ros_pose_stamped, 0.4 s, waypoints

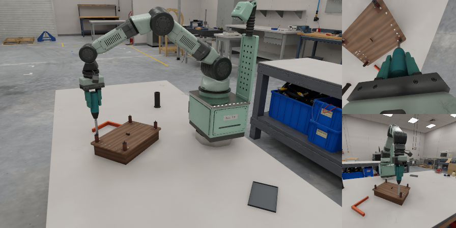R 593 -60 250, 0 0 -100, 96 29 0, 36. Camera 673 1123 659, -33 -87 -37, -94 35 1
pose: {position: {x: 0.5929, y: -0.0596, z: 0.2495}, orientation: {x: 0.596, y: 0.803, z: 0.000, w: 0.000}}
gripper: {position: 0.0364}

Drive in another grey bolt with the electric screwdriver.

pose: {position: {x: 0.5896, y: -0.0575, z: 0.2608}, orientation: {x: 0.596, y: 0.803, z: 0.000, w: 0.000}}
gripper: {position: 0.0004}
